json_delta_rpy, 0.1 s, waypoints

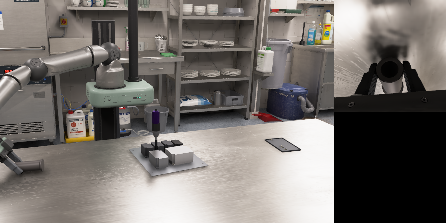R 478 -418 16, 12 63 -77, -98 19 0, 41. Base. Camera 1755 -285 595, -90 31 -29, 32 95 2

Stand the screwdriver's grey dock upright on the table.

{"arm": {"position": {"x": -0.4, "y": -0.4, "z": -0.3}, "rotation": {"roll": -0.1, "pitch": 0.2, "yaw": 0.0}, "grip": 0.28}, "base": {"forward": 0.0, "left": -0.3, "turn_left": 0.0}}
